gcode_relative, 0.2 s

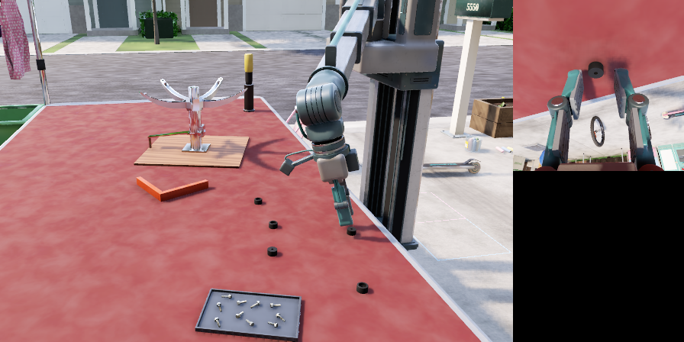R 449 881 43, -26 11 -96, -40 -92 0, 32. Base. Camera 787 1658 456, -18 -91 -36, -98 20 0

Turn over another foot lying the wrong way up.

G91 G1 X-0.7 Y1.0 Z-2.1 A0.1 B0.1 C-0.1 S32.0
